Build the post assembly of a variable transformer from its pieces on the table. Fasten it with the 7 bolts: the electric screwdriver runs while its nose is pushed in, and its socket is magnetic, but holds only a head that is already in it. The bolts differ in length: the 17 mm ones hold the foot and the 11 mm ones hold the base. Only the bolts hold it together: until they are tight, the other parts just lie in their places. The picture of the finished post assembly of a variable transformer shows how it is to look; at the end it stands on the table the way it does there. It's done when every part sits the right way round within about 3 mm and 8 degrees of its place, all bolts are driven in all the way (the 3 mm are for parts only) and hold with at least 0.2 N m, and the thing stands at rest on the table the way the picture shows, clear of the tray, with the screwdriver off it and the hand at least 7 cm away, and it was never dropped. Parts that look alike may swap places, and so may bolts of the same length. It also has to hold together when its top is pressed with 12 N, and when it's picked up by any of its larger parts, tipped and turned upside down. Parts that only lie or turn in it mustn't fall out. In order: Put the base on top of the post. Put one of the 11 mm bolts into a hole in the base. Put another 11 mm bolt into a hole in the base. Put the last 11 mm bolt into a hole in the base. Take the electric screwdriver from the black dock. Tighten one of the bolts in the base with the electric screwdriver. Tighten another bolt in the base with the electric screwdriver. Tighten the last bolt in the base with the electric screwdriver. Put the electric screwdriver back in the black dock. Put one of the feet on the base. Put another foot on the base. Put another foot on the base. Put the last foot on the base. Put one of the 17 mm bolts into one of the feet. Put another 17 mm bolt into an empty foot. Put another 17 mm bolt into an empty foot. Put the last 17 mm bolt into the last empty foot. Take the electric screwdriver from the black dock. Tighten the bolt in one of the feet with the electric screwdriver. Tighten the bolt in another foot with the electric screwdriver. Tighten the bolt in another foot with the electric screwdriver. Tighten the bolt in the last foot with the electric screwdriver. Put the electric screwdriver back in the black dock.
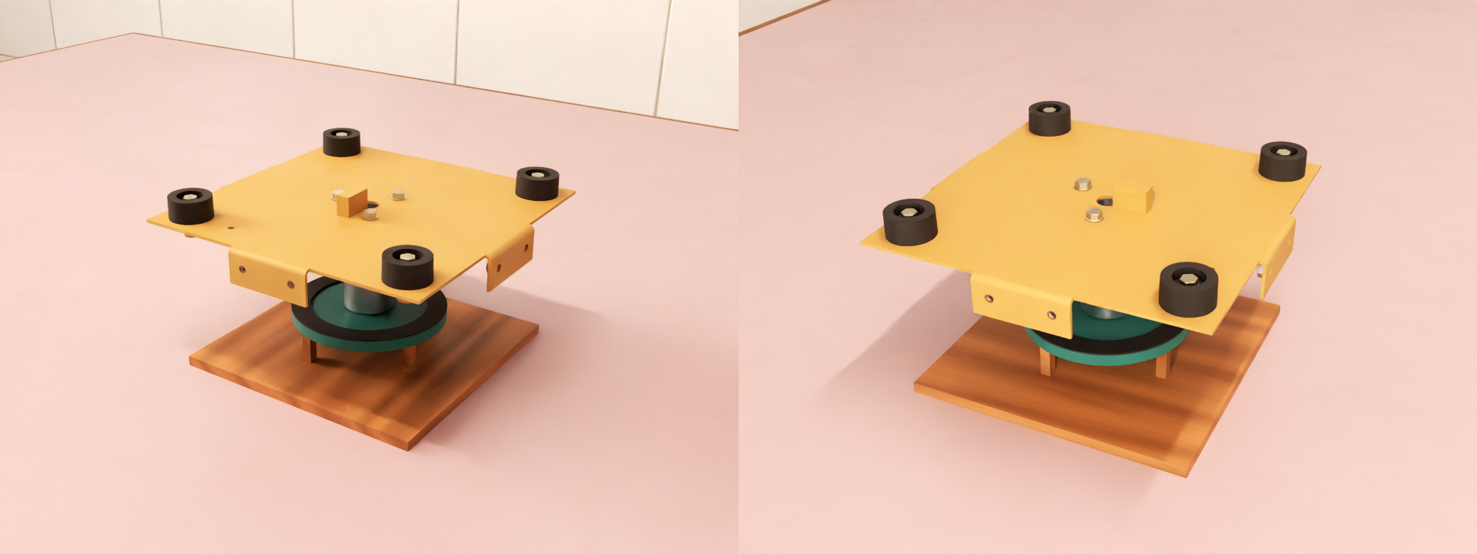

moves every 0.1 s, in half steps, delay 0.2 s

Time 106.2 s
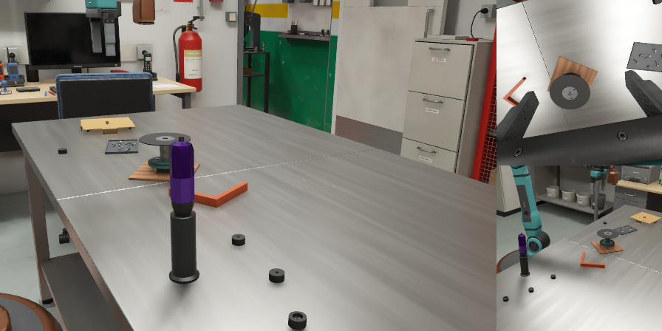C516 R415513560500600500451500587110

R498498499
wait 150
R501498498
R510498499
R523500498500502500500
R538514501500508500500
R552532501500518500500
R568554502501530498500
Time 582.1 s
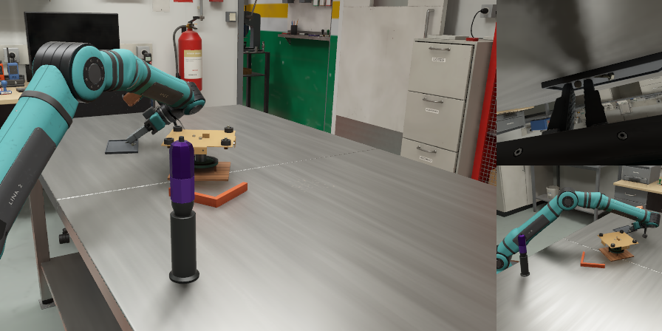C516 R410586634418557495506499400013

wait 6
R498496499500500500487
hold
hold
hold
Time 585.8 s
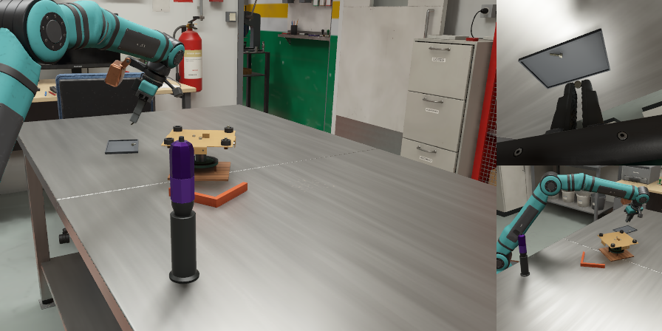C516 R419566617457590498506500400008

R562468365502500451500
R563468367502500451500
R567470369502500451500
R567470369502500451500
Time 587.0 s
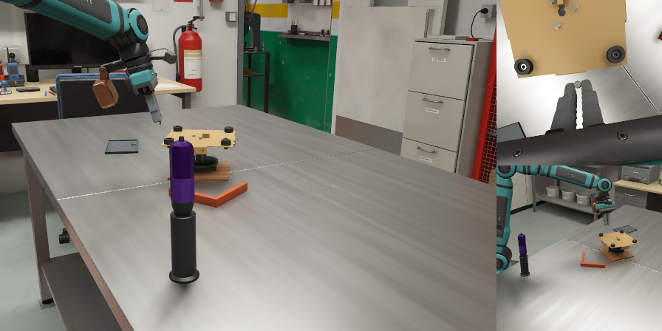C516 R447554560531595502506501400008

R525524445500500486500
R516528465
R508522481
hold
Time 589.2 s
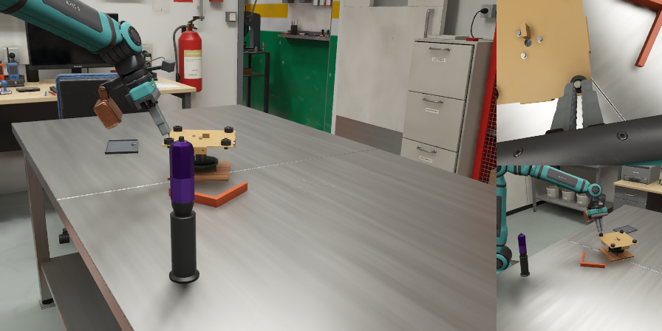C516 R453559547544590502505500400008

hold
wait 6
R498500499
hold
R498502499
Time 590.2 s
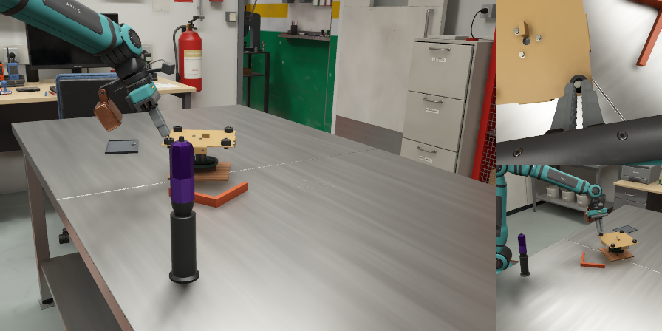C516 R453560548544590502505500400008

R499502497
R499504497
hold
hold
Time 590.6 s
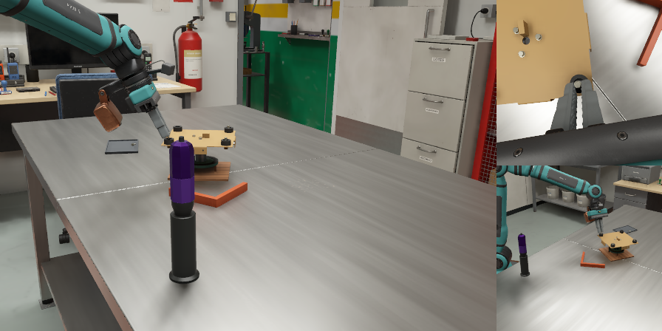C516 R453561548544590502505500400008

hold
hold
hold
hold
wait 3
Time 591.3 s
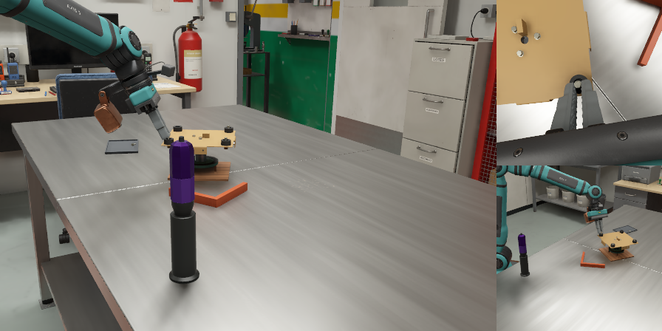C516 R453561548544590502505500400008

hold
R499496497501500498514
R499496497501500498505
hold
R499498497500500500500
hold
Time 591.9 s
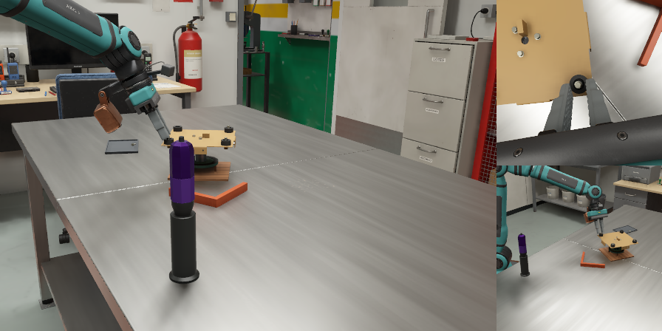C516 R453561548544590503505500400013

hold
hold
hold
hold
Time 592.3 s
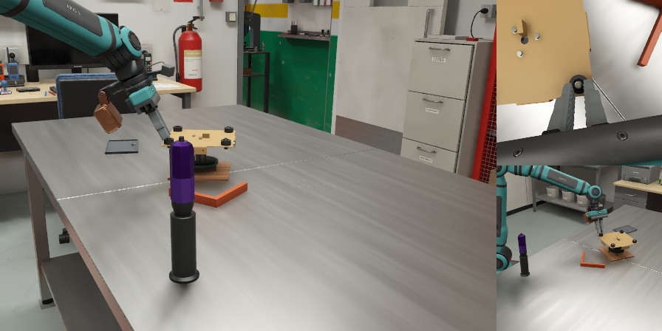C516 R453561548544590502505500400013

hold
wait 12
R499492497
R499482497
R498470499
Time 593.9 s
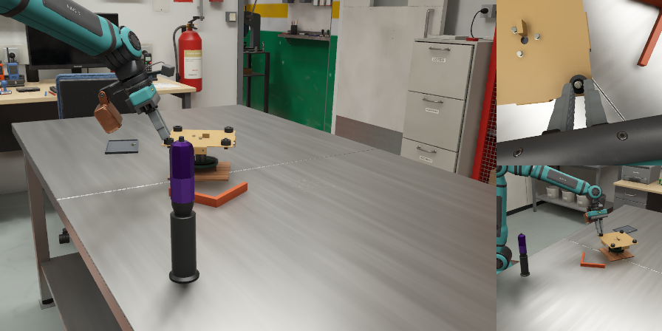C516 R453561548544590502505500400013

R496460502502502501500
R493456510501506503500
R486460524499516504500
R479468542499524504500
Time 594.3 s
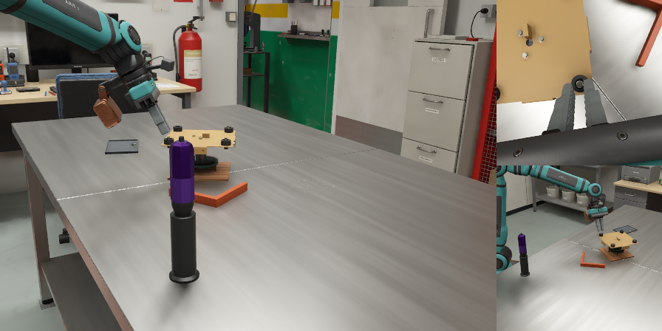C516 R453557548544590502505500400013

R473482554500534507500
R469494564502542508500
R467504567502548511500
R463510569504550512500
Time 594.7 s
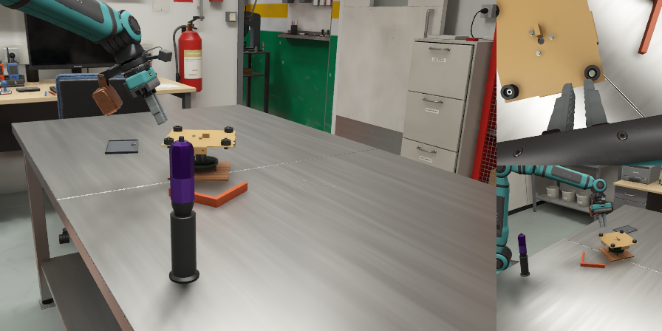C516 R450553554541591497493500400013

R463514569504550512500
R462516571504550512500
R462518571505550511500
R464520572505552511500
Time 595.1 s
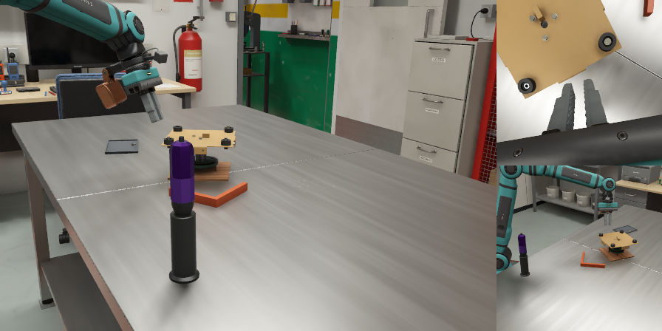C516 R445555565533594489467500406013

R462520571507552512500
R461520573508552510500
R461518573508550510500
R462518571509550508500
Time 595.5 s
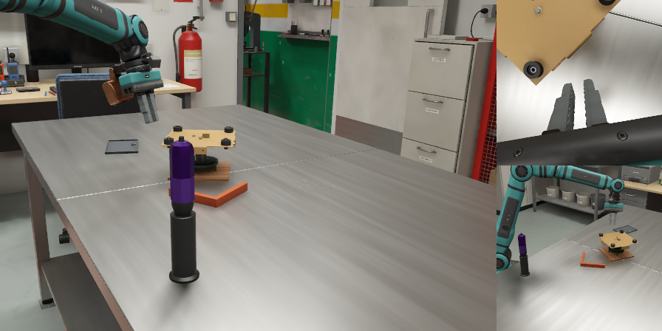C516 R439558576524596483443500418013

R462518571511550509500
R464518572511552509500
R463514574512552508500
R461514575510552507500
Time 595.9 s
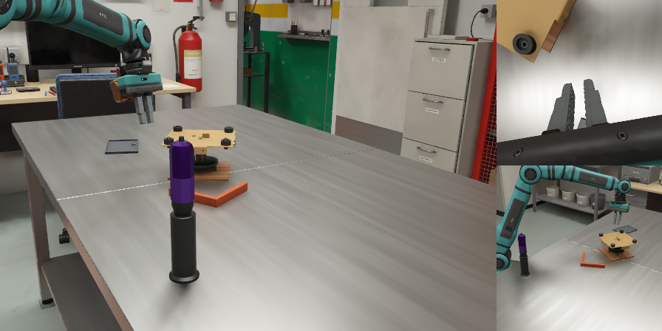C516 R433562587515597482423500436013

R461514575511550505500
R463514574511550505500
R463516574514550504500
R464516572514552504500
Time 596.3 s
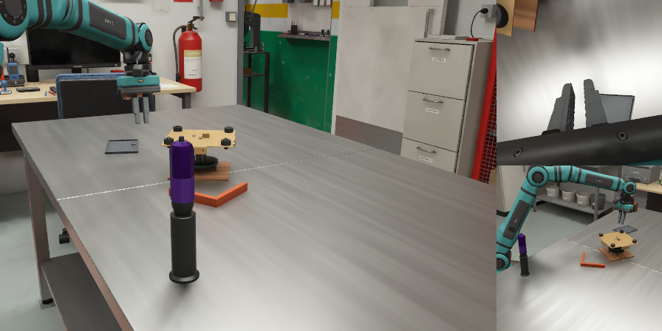C516 R428564599507599485409500459013

R463518574515552503500
R464522572513550502500
R462524571513550502500
R463532566512548501500
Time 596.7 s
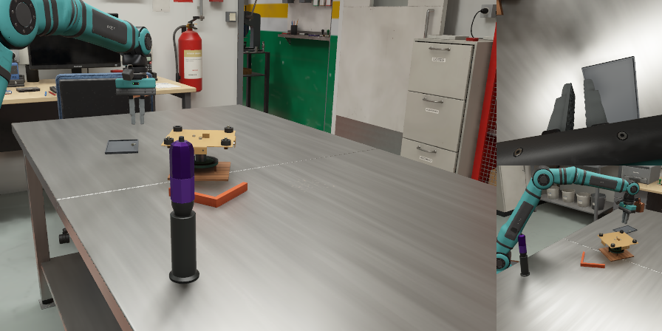C516 R422567610502599490401500485013

R468538558512544501500
R473546547510538499500
R480556537508532498500
R484556528508526498500
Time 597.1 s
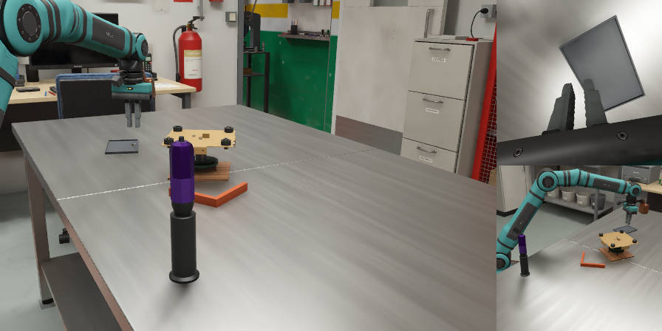C516 R417572621500600496401500510013

R488552518506518499500
R493542510
hold
R498512499
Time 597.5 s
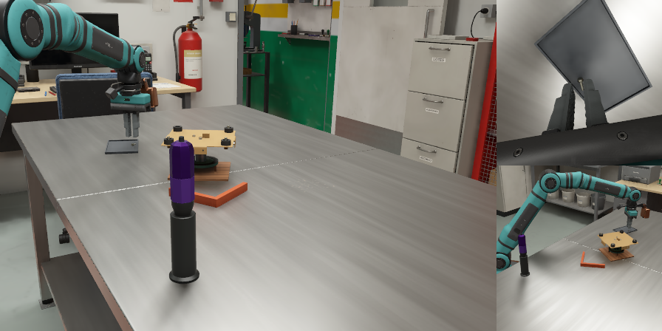C516 R415581625500600499403500523013

hold
hold
R499496497
R499496497500502500500
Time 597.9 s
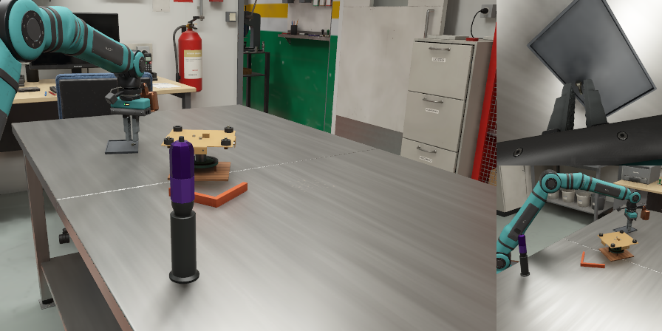C516 R415584625500600500403500525013

hold
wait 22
R500500500
R500506500
R500510500
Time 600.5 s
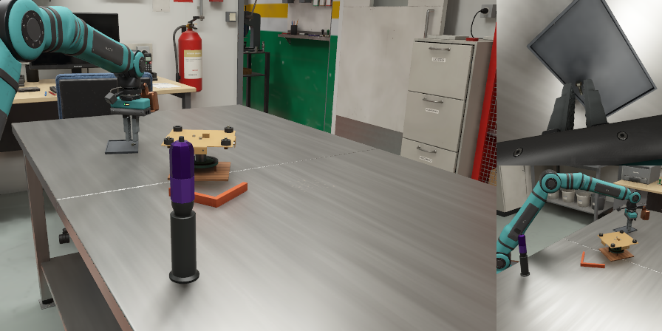C516 R415584625500600500403500525013

R501512498
R499508497
R499504497
R498502499
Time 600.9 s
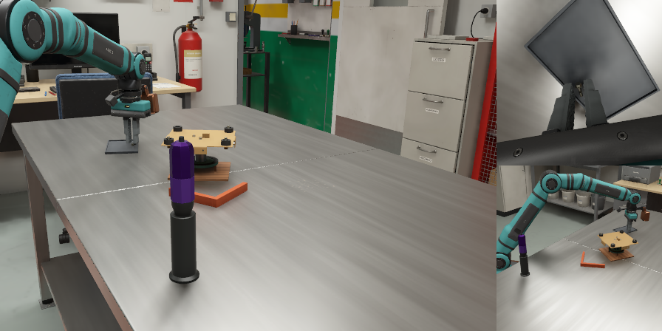C516 R415586626500600499403500525013

R498502499
hold
hold
hold
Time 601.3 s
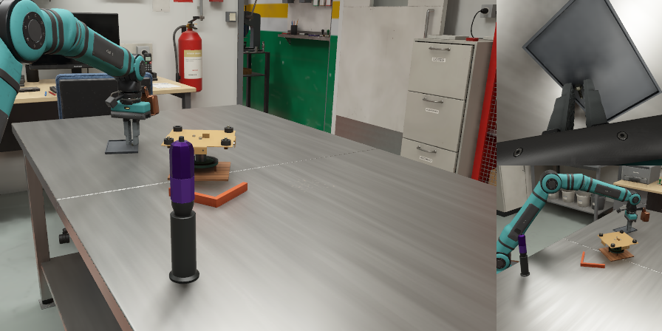C516 R415587626500600499403500525013

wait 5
R501496498500500500494
hold
hold
hold
hold
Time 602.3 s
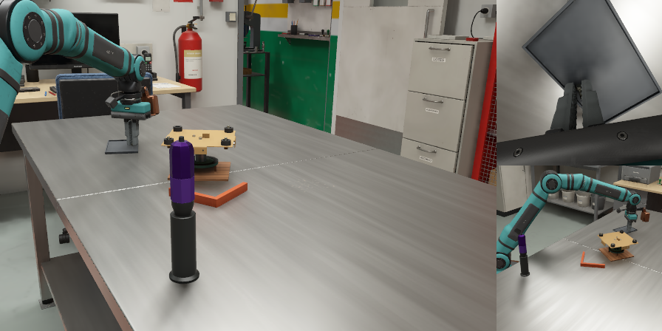C516 R415587626500600499403500525008

R499498497500500500497
R499498497500500500504
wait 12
R497496498
R491496496
R486496496
R482496495
R484496494
R489496495
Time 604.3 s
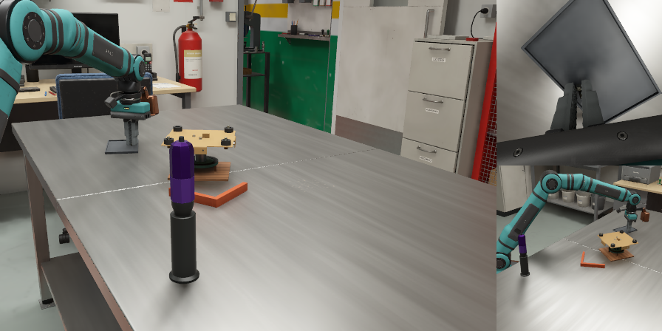C516 R414587626500600499403500525008

R493496496
hold
hold
hold
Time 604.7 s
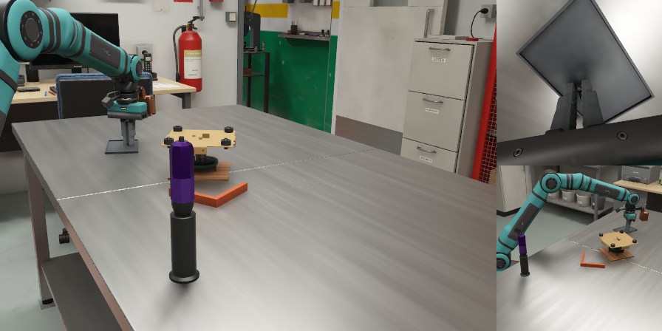C516 R412587625500600499403500525008

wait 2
R498496499503500499514
R498496499503500499506
hold
R499496497500500500500
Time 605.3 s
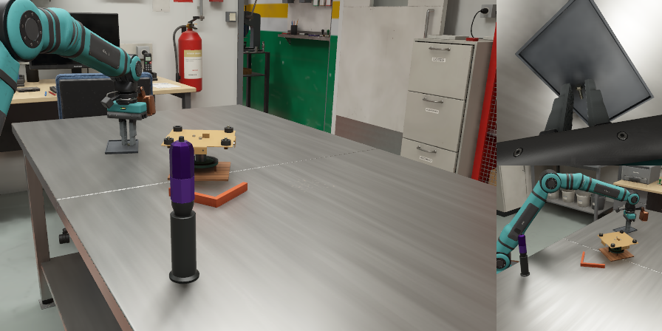C516 R412587625500600500403500525022

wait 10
R499494497
R499482497
R499470497
R499456497
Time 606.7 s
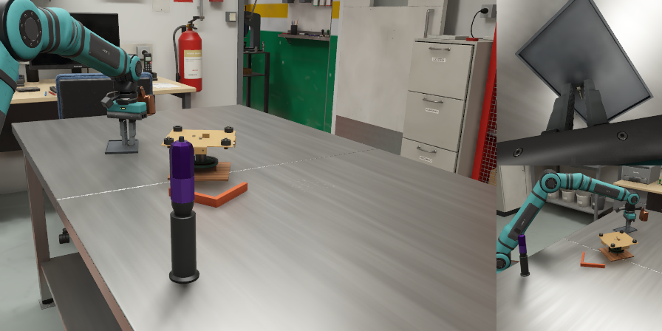C516 R412587625500600500403500525014

R498444496497500501540
R493428493494500501540
R483416486488500504540
R468408476477500506540
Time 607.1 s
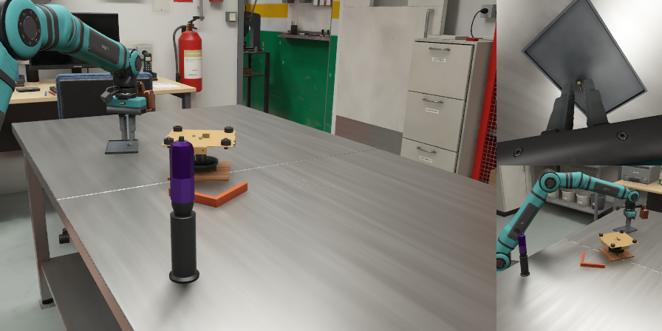C516 R412582625500600500403500525020

R457418467470500509540
R457448467470500509529
R464482471475500505500
R477510480
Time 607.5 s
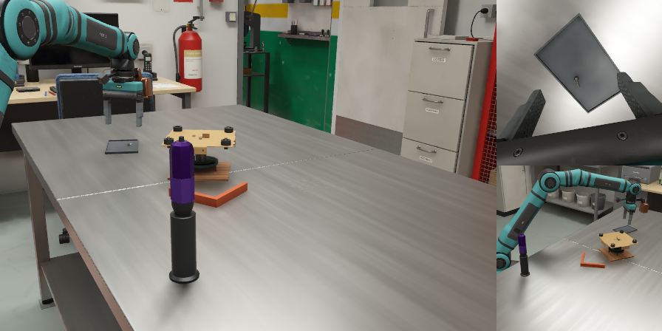C516 R408569622497600491403500525101

R487520487492500502500
R496516492
hold
hold
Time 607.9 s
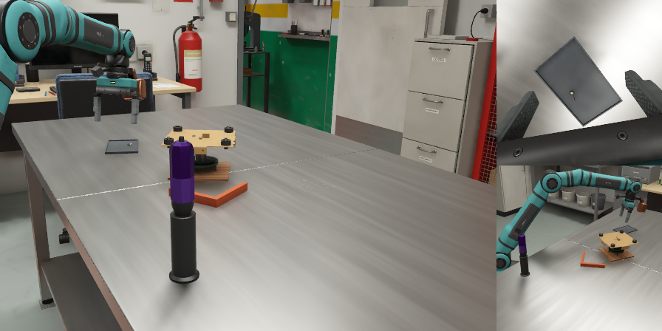C516 R404569619495598480403500525110

hold
hold
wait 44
R500490500500500500460
R500480500501500498460
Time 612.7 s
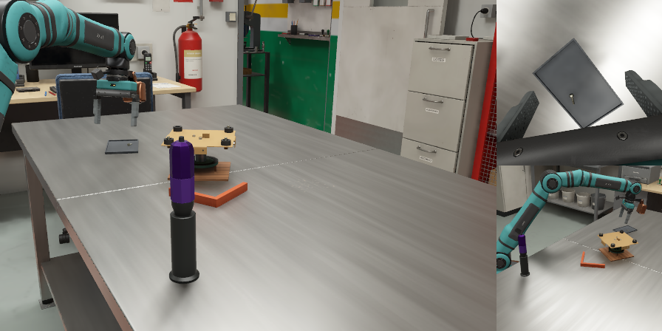C516 R404570619495598480403500525110

R502468504507500497460
R507460504515500496460
R510466507525500495460
R513480509534500492466
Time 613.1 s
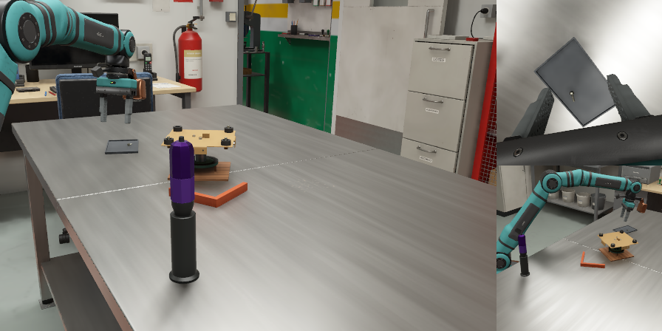C516 R404568620495598481403500525058

R515498513544500489500
R517510514549502487500
R517516514553502485500
R517520514555502486500
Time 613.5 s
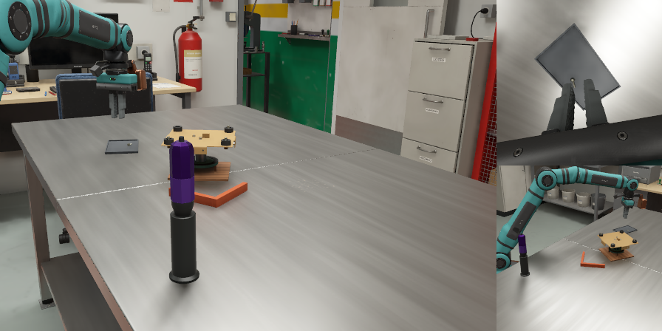C516 R406565621500600498403500525014

R515522513555502486500
R515524513556502485500
R514526512553502485500
R514530512551502486500
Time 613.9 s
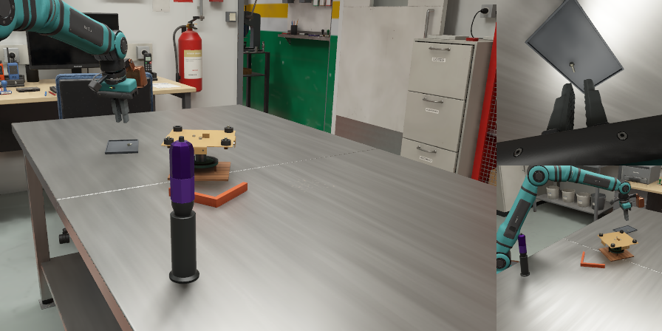C516 R409569624507597525404500527014

R512540511542500487500
R512550508533500491500
R508556506523500494500
R506552502
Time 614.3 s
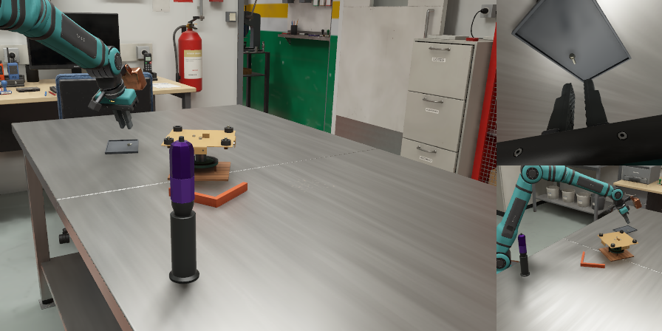C516 R411574626513587548404500527014

R503540499508500498500
hold
hold
hold
